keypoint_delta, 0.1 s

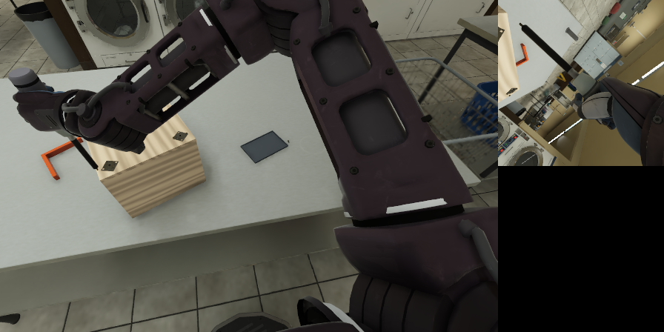R -333 245 348, -43 9 90, -89 13 -44, 0, tips 30 53 86, 17 30 59, 5 29 59, -8 25 55, -19 25 53. Base. Head -26 51. Camera 634, 0 78 62, 100 0 0

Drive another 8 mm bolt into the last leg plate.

R500525502501501500501500500t499502499i501509487m500509491r499510491l500508486 B500500500 E501500
